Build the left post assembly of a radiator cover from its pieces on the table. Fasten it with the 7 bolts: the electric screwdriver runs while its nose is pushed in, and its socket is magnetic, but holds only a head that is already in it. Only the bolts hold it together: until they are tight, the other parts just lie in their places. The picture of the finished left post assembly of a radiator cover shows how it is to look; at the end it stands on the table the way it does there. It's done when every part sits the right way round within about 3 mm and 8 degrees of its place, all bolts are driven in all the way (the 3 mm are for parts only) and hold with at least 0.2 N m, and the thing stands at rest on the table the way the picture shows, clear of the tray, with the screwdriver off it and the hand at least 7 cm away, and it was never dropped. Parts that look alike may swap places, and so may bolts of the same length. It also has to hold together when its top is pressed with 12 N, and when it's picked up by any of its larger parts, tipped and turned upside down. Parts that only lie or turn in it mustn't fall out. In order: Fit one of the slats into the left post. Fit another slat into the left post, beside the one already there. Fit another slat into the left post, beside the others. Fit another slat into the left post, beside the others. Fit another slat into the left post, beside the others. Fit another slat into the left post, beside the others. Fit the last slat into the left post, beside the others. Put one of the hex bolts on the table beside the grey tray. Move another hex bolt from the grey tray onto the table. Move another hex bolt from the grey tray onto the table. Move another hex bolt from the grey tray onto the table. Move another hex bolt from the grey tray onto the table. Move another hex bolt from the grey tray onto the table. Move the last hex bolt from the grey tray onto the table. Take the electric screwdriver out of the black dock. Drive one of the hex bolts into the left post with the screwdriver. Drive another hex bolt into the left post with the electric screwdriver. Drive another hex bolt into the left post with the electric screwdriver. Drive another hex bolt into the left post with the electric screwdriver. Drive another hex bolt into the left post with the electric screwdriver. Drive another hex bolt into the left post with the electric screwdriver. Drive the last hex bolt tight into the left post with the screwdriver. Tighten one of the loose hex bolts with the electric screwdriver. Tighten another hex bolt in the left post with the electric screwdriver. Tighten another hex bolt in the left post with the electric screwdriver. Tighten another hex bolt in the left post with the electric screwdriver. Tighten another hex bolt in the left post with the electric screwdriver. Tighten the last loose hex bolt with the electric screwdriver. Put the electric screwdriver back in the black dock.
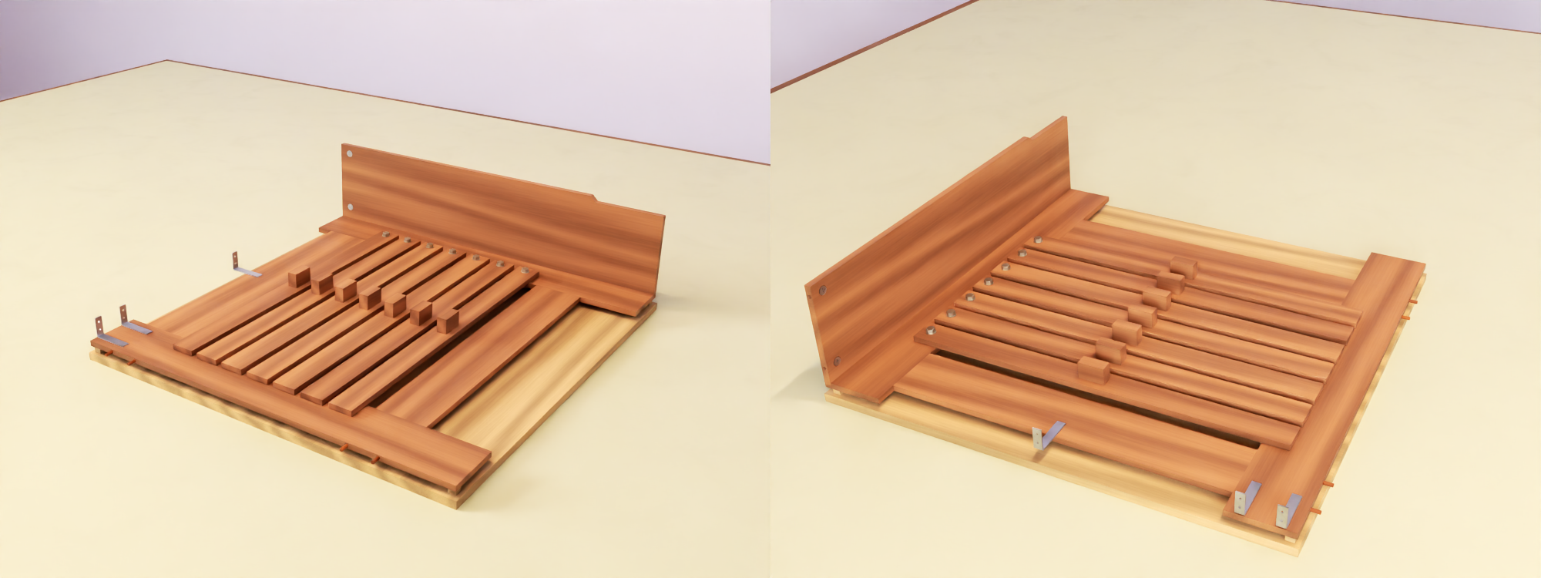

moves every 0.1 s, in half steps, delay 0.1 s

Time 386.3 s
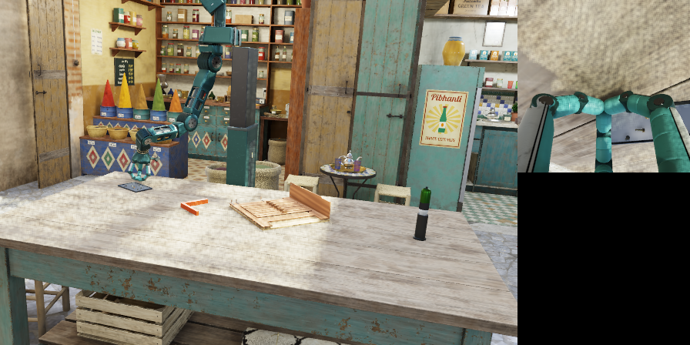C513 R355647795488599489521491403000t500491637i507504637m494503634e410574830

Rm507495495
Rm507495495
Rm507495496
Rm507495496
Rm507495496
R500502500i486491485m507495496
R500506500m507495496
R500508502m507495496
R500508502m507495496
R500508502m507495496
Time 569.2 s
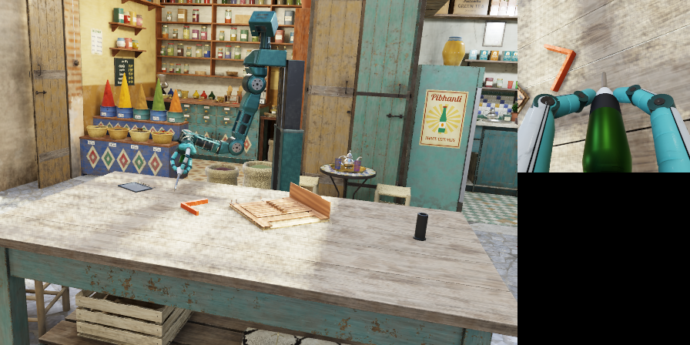C513 R418619755496573432452559566026t500480651i519511651m482511651e471603831

R568466426527478481500t501526486i465477473m534486477
R572464431527484481500t501526485i465477472m534486477
R582462438528488483500t501526485i465477472m534486477
R589462441529490485500t501526486i465478473m534486477
R593464446527490488500t501526486i465478473m534486477
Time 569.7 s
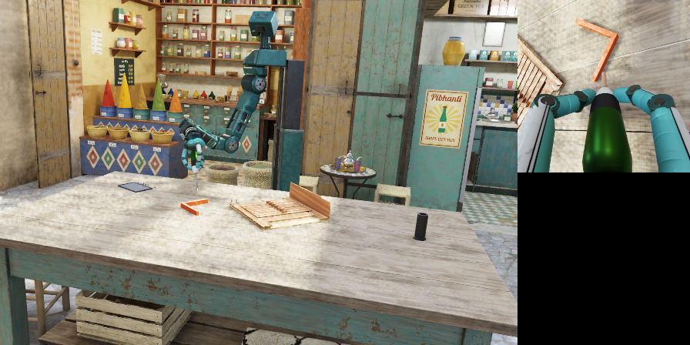C513 R439611737518587455451548573026t500480651i519511651m482511651e466597815

R595470450526490490500t501526486i465478473m534487477
R597478456524490495500t501526486i465478473m534487477
R599482461521490499500t501526486i465478473m534487477
R601486469520490501500t501526485i465478473m534487477
R604486474517488505500t501526485i465478473m534487477
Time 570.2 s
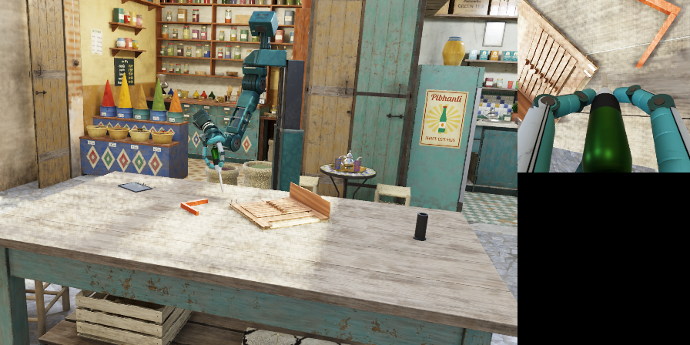C513 R466606726524594478445532577026t500480651i519511651m482511651e471592800

R604490483515486505500t501526485i465478473m534487477
R608492486513484506500t501526485i465478473m534487477
R610492485512484508500t501526485i465478473m534487477
R612492486510484509500t501526485i465478473m534487477
R611492495508482510500t501526485i465478473m534487477
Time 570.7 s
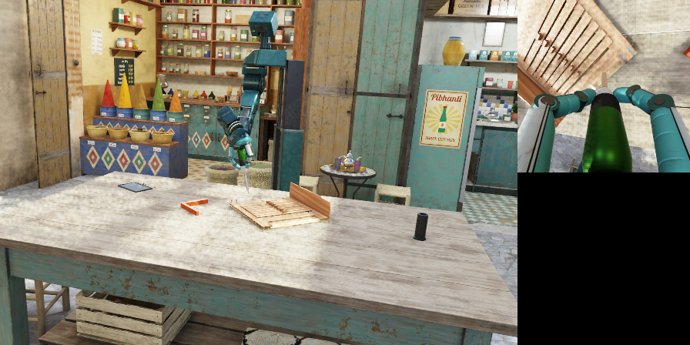C513 R492604722520598492434520573025t500480651i519511651m482511651e481590793

R613494505507482512500t501526485i465478473m534487477
R614494509505482513500t502526485i465478473m534487477
R614496513504482511500t502526485i465478473m534487477
R609496519504480511500t502526485i465478472m534487477
R605498525502480512500t502526485i465478472m534487477
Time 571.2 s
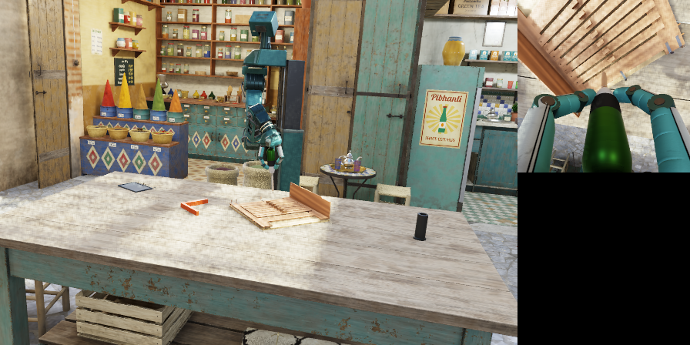C513 R523604724509600500421507561025t500480651i519511651m482511651e498588787

R596504529502482510500t502526485i465478473m534487477
R585512528501486508500t502526485i465478473m534487477
R565520525500488506500t502526485i465478472m534487477
R544526520500492504500t502526485i465478472m534487477
R521528511501496502500t502526485i465478473m534487477
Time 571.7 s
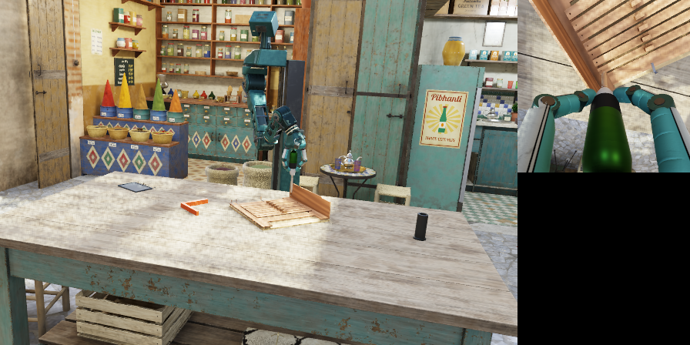C513 R546608732499600502413499549025t500480651i519511651m482511651e513588790

R506522504500498500500t502526485i465478473m534487477
R498512501t502526485i465478473m534487477
Rt502526485i465478472m534487477
Rt502526485i465478472m534487477
Rt502526485i465478473m534487477
Rt502526485i465478473m534487477
Rt502526485i465478473m534487477
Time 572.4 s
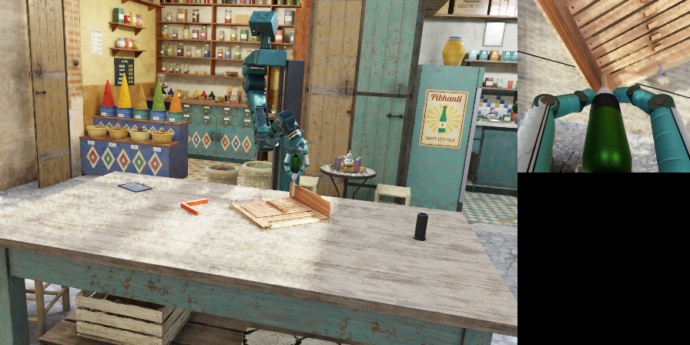C513 R546611732499600502412499548025t500480651i519511651m482511651e513589792

Rt502526485i465478472m534487477
Rt502526485i465478472m534487477
Rt502526485i465478473m534487477
Rt502526485i465478473m534487477
Rt502526485i465478473m534487477
Rt502526485i465478472m534487477
Rt502526485i465478472m534487477
Rt502526485i465478473m534487477
Rt502526485i465478473m534487477
Rt502526485i465478473m534487477
Rt502526485i465478473m534487477
Rt502526485i465478473m534487477
Rt502526485i465478473m534487477
Rt502526485i465478473m534487477
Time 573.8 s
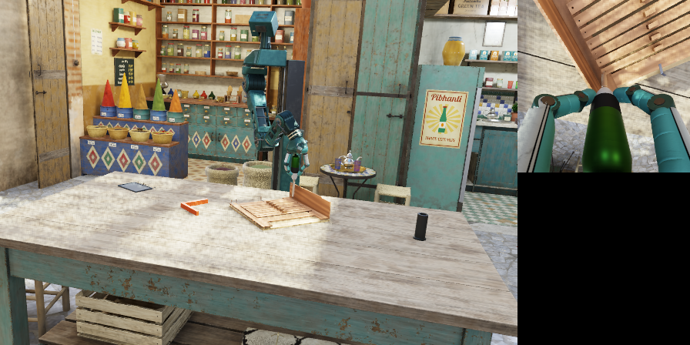C513 R546611732499600502412499548025t500480651i519511651m482511651e513589792

Rt502526485i465478473m534487477
Rt502526485i465478473m534487477
Rt502526485i465478473m534487477
Rt502526485i465478473m534487477
Rt502526485i465478473m534487477
Rt502526485i465478473m534487477
R499502503498500501500t502526485i465478473m534487477
R500504504t502526485i465478473m534487477
R500506504498500501500t502526485i465478473m534487477
R499506503t502526485i465478473m534487477
Rt502526485i465478473m534487477
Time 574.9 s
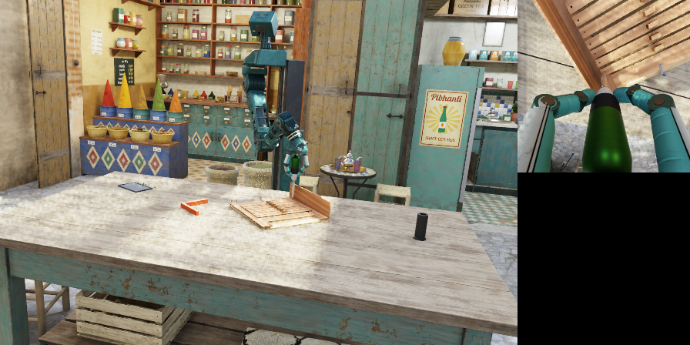C513 R546613732499600501412499548025t500480651i519511651m482511651e512590793

R498500501t502526485i465478473m534487477
Rt502526485i465478473m534487477
R500500500t502526485i465478473m534487477
R500500500t502526485i465478473m534487477
R500500500t502526485i465478473m534487477
Rt502526485i465478473m534487477
